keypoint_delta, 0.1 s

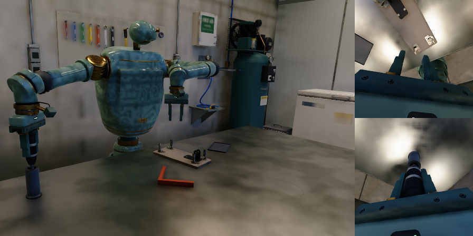R -450 293 787, 0 100 0, -5 0 -100, 33. L 2 266 1231, 0 100 0, -100 0 -3, 40. Base. Camera 447, 1 21 98, 100 -4 0

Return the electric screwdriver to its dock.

R500514501497499467501499532 L500500500
